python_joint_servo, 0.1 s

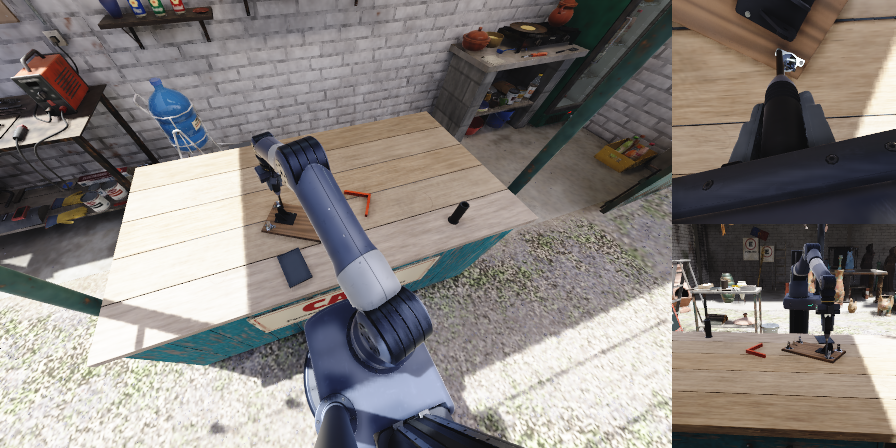R joints -14 72 37 0 61 -1, 722 167 923, 16 4 -99, -26 97 -1, 32. Torso joints 590. Base. Camera 10 132 1604, 54 -18 -82, -31 -95 0
arm.servo_j([-0.248, 1.262, 0.648, -0.006, 1.063, -0.016])
arm.gripper.move(0.032)
torso.move(0.590)
base.move(0.000, 0.000, 0.000)

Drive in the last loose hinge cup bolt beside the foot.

arm.servo_j([-0.279, 1.242, 0.693, -0.074, 1.024, 0.041])
arm.gripper.move(0.000)
